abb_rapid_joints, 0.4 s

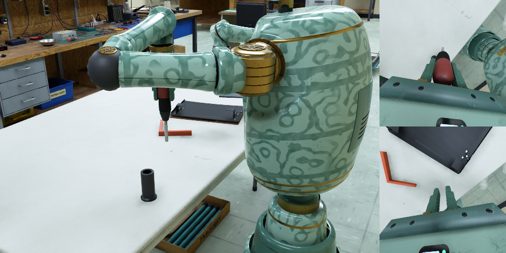R joints 65 65 -53 116 123 -125 -55, 431 -327 182, 0 0 -100, -57 -82 0, 16. L joints 101 40 -78 125 143 -124 59, 384 144 279, -1 -1 -100, -94 -34 1, 36. Torso joints 297. Base. Camera -260 1070 648, 48 -79 -38, -86 -51 -2
T_ROB_R: MoveAbsJ [64.6,64.7,-53.5,116.4,123.4,-125.3,-55.0], vmax, fine, tool0;
T_ROB_R: g_MoveTo 15.6;
T_ROB_L: MoveAbsJ [101.0,40.4,-77.7,124.6,143.0,-124.3,58.6], vmax, fine, tool0;
T_ROB_L: g_MoveTo 36.5;
Set_torso [297.3];
Set_base [0.0,0.0,0.0];

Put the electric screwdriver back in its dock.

T_ROB_R: MoveAbsJ [64.5,64.8,-53.4,116.3,123.3,-125.2,-55.3], vmax, fine, tool0;
T_ROB_L: MoveAbsJ [101.2,40.2,-77.8,124.4,143.2,-124.4,58.7], vmax, fine, tool0;
T_ROB_L: g_MoveTo 26.5;
Set_base [-9.6,73.8,0.0];
